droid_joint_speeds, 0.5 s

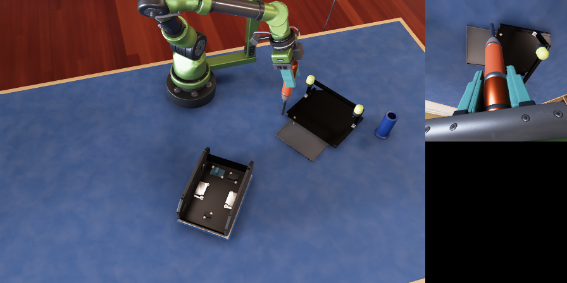R joints 47 33 118 128 -61 64 20, 208 261 202, 21 28 -94, -81 58 -1, 34. Camera 962 -178 1086, -55 15 -82, 26 97 0

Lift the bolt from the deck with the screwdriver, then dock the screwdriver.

[-0.15, -0.08, -0.15, -0.06, 0.03, -0.07, 0.03, 0.74]
